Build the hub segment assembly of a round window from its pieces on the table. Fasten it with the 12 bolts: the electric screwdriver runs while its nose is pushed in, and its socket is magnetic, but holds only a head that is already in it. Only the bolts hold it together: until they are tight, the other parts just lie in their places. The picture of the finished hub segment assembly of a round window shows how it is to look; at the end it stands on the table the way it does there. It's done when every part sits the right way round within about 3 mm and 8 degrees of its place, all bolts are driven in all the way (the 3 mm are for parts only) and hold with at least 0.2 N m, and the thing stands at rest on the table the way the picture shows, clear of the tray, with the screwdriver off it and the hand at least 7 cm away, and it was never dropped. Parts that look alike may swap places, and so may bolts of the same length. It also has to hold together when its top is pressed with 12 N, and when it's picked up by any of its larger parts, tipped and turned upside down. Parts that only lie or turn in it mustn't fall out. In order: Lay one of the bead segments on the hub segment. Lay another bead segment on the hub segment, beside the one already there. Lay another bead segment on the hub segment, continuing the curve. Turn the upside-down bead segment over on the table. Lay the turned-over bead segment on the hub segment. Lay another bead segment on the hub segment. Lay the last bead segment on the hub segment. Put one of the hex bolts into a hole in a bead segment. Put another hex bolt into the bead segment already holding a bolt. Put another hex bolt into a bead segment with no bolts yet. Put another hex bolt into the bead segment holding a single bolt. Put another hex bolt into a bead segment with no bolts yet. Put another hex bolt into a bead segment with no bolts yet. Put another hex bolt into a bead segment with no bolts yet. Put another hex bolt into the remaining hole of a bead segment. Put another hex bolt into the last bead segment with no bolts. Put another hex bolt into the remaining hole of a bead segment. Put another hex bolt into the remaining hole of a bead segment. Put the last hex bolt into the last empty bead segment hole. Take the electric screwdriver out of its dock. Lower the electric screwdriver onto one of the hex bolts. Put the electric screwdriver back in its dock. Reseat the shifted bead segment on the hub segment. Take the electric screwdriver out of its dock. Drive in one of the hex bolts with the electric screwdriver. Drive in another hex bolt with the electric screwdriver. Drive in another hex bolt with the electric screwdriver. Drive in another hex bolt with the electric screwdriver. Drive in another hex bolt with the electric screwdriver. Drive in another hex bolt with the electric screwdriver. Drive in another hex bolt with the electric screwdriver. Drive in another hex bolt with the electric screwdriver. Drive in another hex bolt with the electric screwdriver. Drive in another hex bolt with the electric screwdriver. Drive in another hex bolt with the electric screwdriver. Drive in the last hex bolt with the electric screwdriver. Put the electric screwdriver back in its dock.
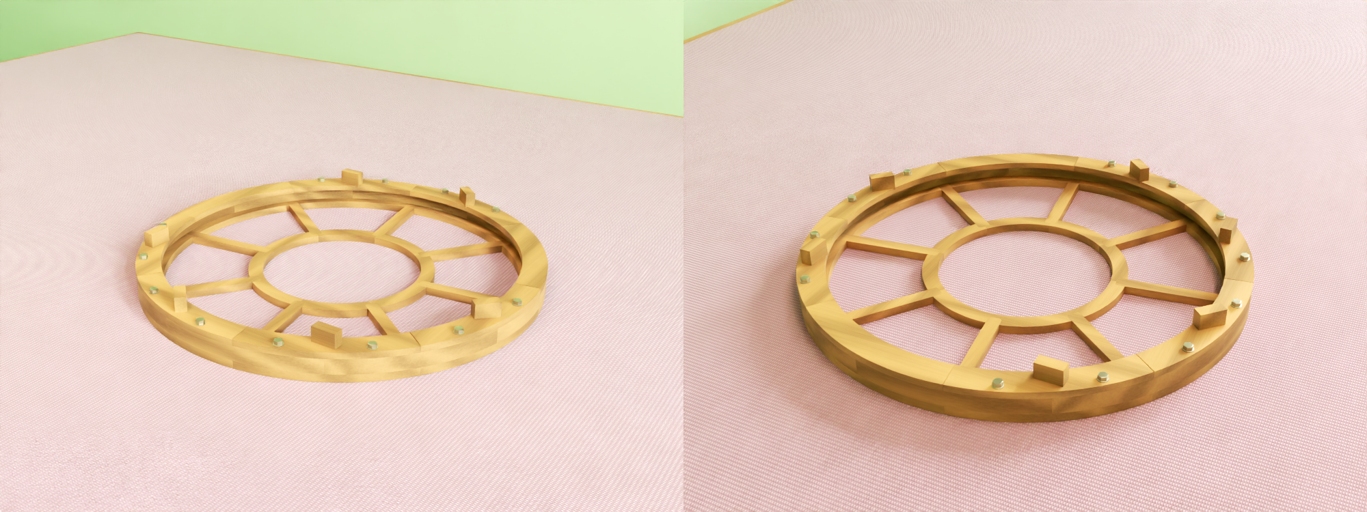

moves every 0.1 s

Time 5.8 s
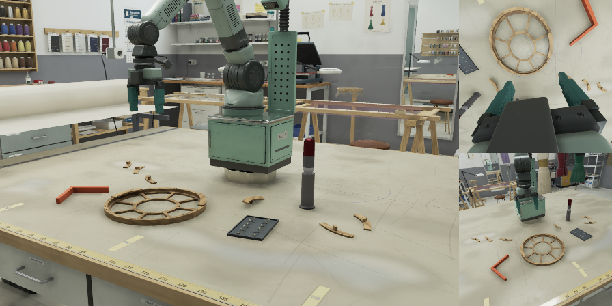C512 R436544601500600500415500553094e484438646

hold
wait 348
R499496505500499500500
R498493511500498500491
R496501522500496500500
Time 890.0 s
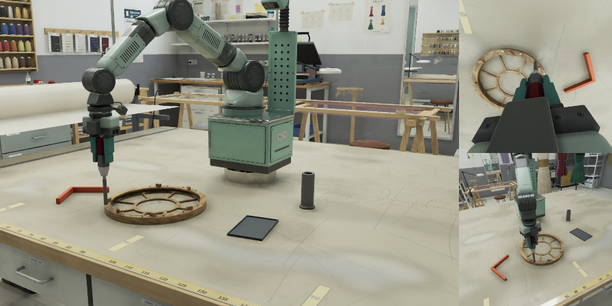C512 R407577575500600499406500535032e456471621

hold
hold
hold
hold
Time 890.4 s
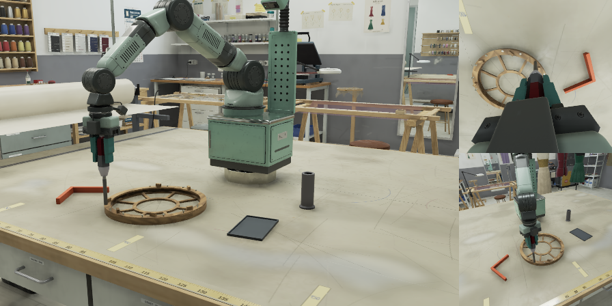C512 R407577575500600499406500535032e456471621

hold
hold
hold
hold
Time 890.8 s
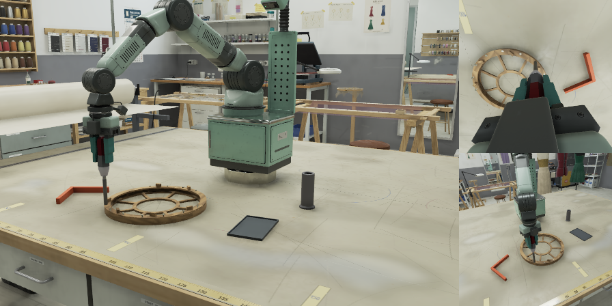C512 R407577575500600499406500535032e456471621

hold
hold
hold
hold
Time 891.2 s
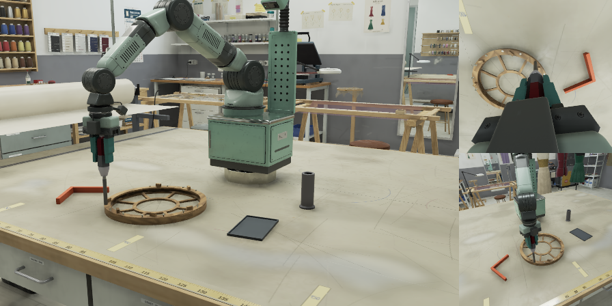C512 R407577575500600499406500535032e456471621

hold
hold
hold
hold
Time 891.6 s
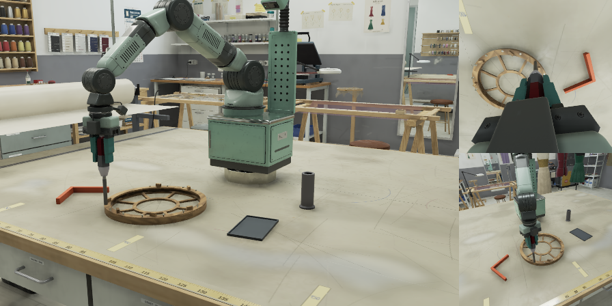C512 R407577575500600499406500535032e456471621

hold
hold
hold
hold
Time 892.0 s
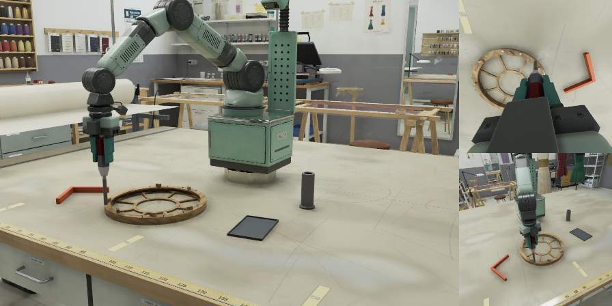C512 R407577575500600499406500535032e456471621

hold
hold
hold
hold
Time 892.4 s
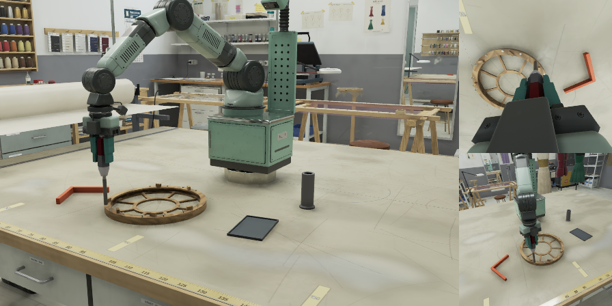C512 R407577575500600499406500535032e456471621

hold
hold
hold
hold
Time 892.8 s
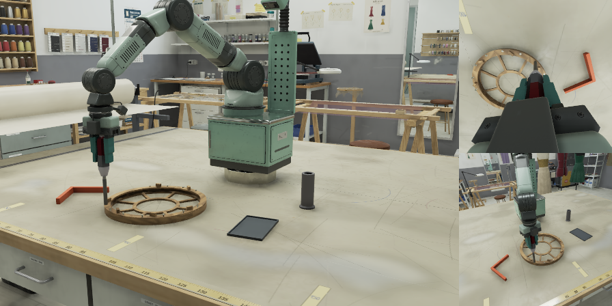C512 R407577575500600499406500535032e456471621

hold
hold
hold
hold
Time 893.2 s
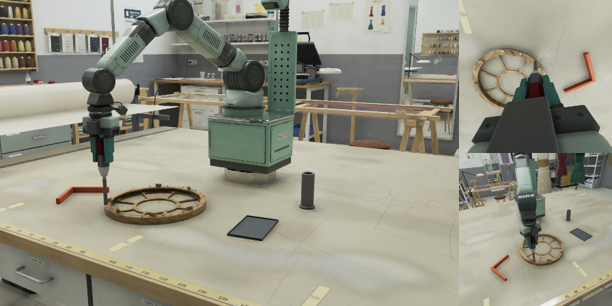C512 R407577575500600499406500535032e456471621

hold
hold
hold
hold
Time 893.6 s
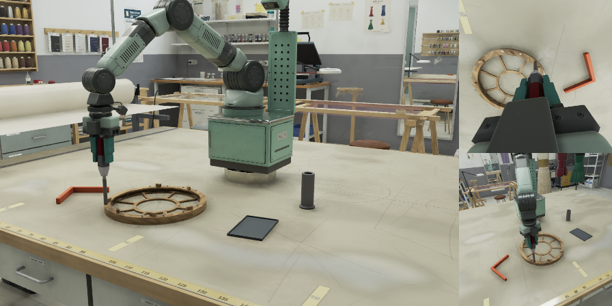C512 R407577575500600499406500535032e456471621

hold
R501503501
R501501500
R501499498501500500500
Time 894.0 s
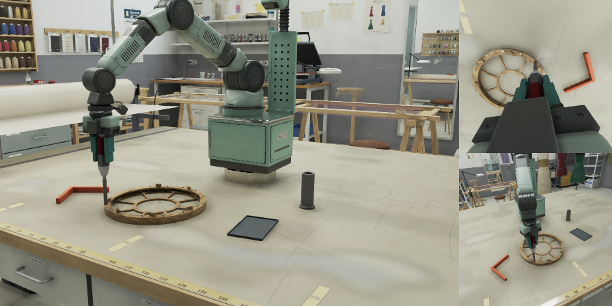C512 R407577575499600500406500535032e456470621

R500499496503500501500
R502500493506500502500
R504500490508500504500
R506501487510500505500
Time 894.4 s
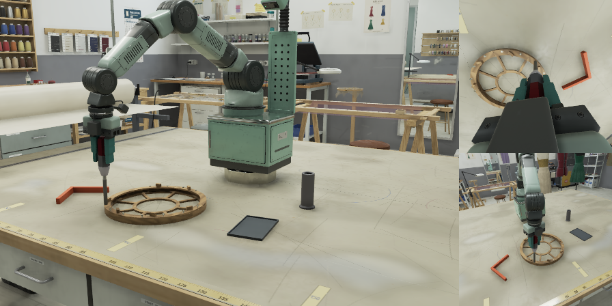C512 R409577572495599509406492534032e459473615

R506501485512500505500
R506503484513500505500
R506503484512500505500
R506503485511500505500
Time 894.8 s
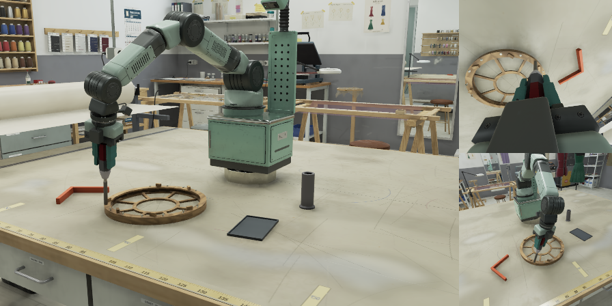C512 R411578566488595528408479532032e465482604

R506503487510500505500
R504502491508500504500
R503499493505500502500
R501491496501500500500
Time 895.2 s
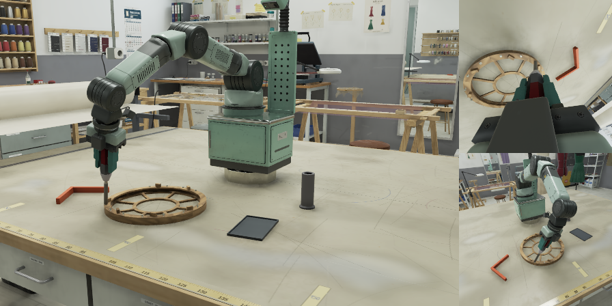C512 R413578562484591537409472530032e469491598

R501483498497499499500
R501480499492500497500
R501481498487500494500
R501488498484500493500
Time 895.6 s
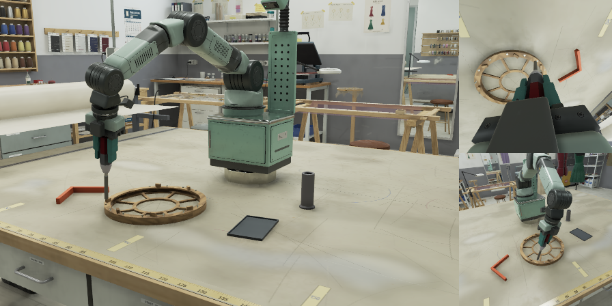C512 R413571561489596524407482532032e468482603

R501493497484500493500
R501497497485500494500
R501501498487500494500
R501505499490500496500
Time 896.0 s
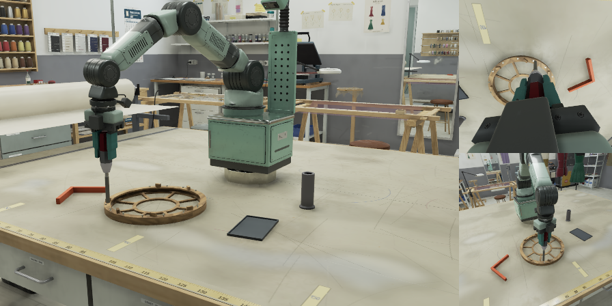C512 R413571560498600504406497535032e463474611

R500507500494500497500
R500505500497500499500
hold
hold
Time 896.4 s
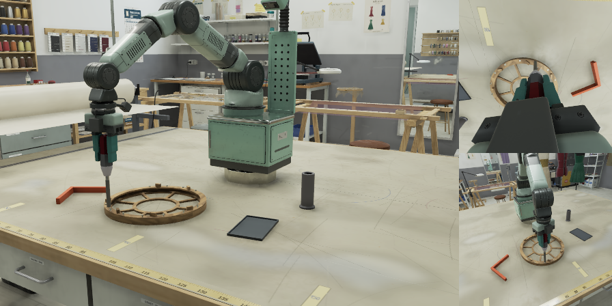C512 R414573560499600500406499535032e461474613

hold
hold
hold
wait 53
R501500502
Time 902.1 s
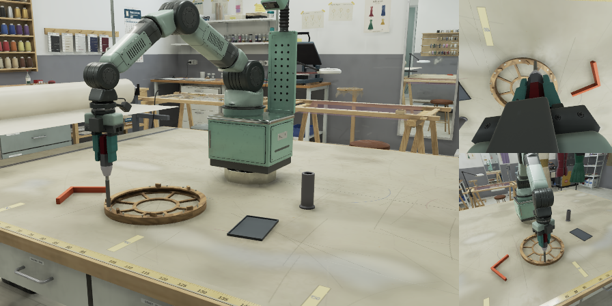C512 R413573560499600500406499535032e461474613

R502500503
R501500504
R501501503
R501501503
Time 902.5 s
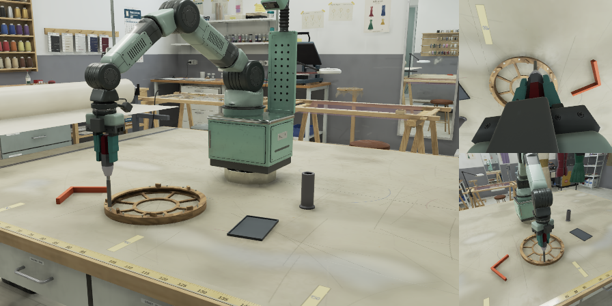C512 R414574562499600500406499535032e461473614

R501501501
R500501501
hold
R500500500
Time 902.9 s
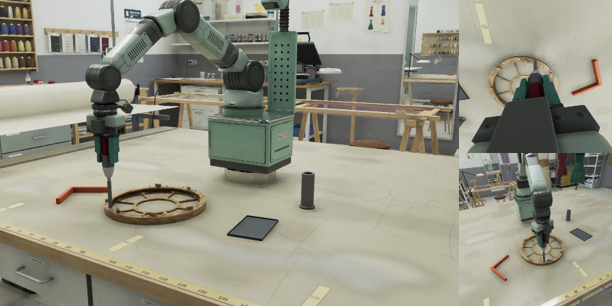C512 R414574562499600500406499535032e461473614

R500500500
hold
R500500500
R500500500
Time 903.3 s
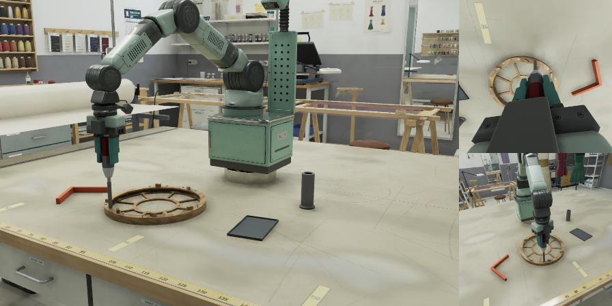C512 R414575562499600500406499535032e461473614

R500501500
hold
hold
R500502501
hold
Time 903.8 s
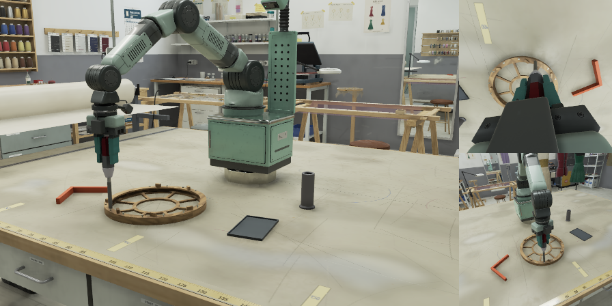C512 R414575562499600500406499535032e461473614

R501503500
R501504500500500500500
hold
R500504500
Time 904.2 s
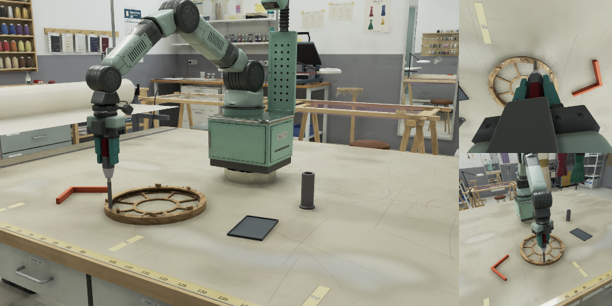C512 R414575562499600500406499535032e461473614

R500504500
R500505500
R500506501
R501506501
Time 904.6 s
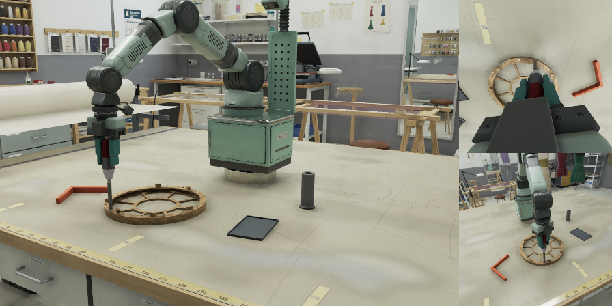C512 R414576562499600500406499535032e461473613

R500505501
R500505501
hold
R500505501
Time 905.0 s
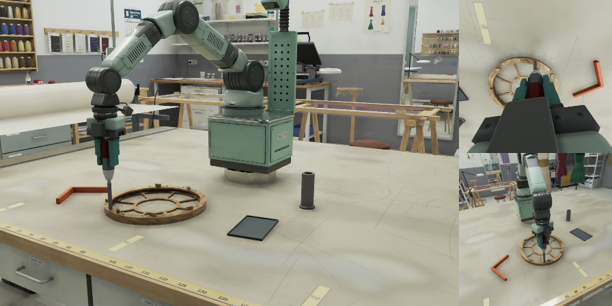C512 R414576562500600499406500535032e461474614

hold
hold
hold
hold
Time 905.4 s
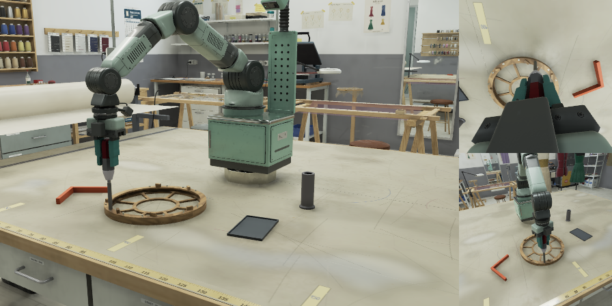C512 R414577562500600499406500535032e461474614

hold
hold
hold
R500505501
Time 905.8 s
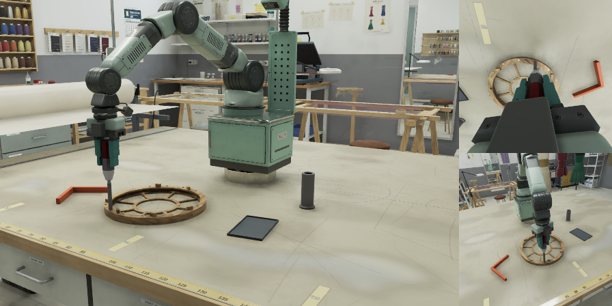C512 R414577562500600499406500535032e460474614

hold
hold
hold
hold
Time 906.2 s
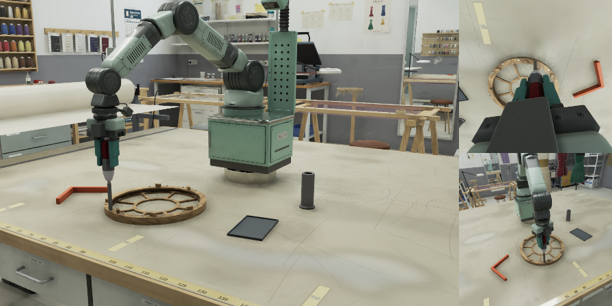C512 R414577562500600499406500535032e460474614

hold
hold
hold
hold
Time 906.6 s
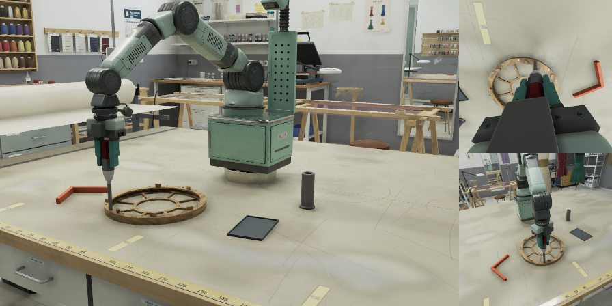C512 R414577562500600499406500535032e460474613

hold
R500504500
hold
hold
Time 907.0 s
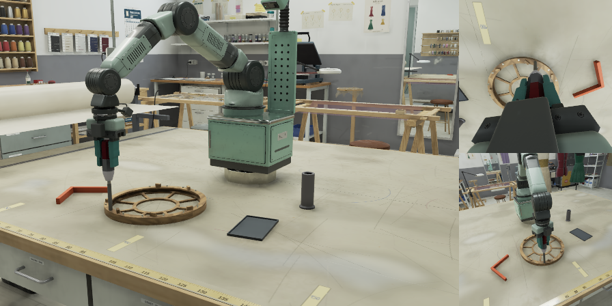C512 R414577562500600500406500535032e460474613

hold
R500504501
hold
hold
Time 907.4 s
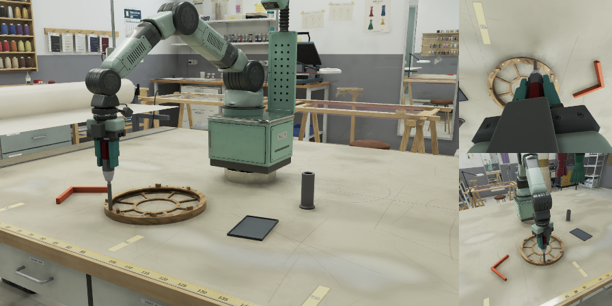C512 R414577562500600499406500535032e460474613

R500504501
R500505501
hold
hold
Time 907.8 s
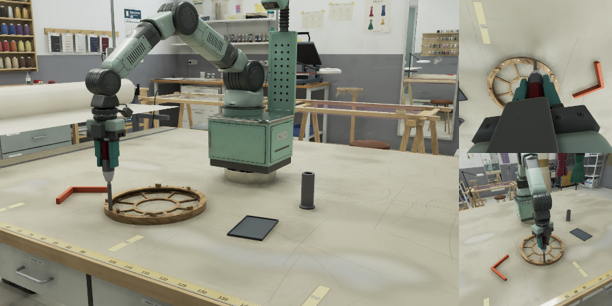C512 R414577562500600499406500534032e460474613

hold
hold
hold
hold
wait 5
